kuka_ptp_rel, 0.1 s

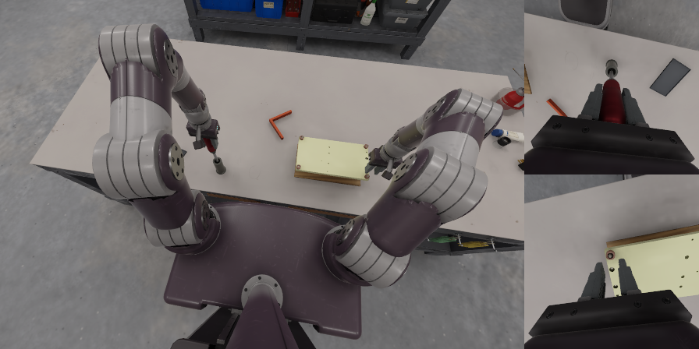R joints 27 43 38 76 0 23 -27, 426 -369 146, -1 1 -100, 0 100 1, 27. L joints 14 16 46 95 0 23 -14, 390 270 238, -1 0 -100, 0 100 0, 34. Torso joints 838. Base. Camera 2 9 930, 39 6 -92, 16 -99 0

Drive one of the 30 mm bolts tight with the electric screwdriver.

L: PTP_REL {A1 0.14, A2 -1.58, A3 -0.98, A4 0.79, A5 0.01, A6 1.78, A7 -0.16}
L: GRIP(23.7)
